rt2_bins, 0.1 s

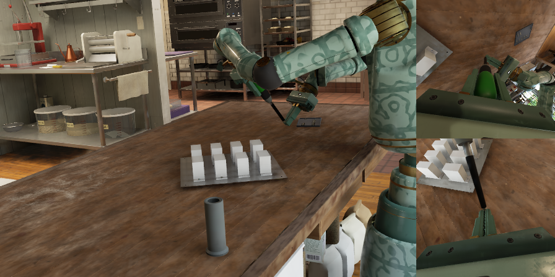R 455 -34 84, 36 61 -71, 87 -50 0, 2. L 513 62 220, -29 -51 -81, -17 -80 57, 34. Base. Camera -202 1546 476, 52 -82 -25, -85 -52 -7

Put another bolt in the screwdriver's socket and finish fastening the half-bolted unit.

0 128 128 128 128 128 128 255 128 128 127 128 128 128 253 128 128 128
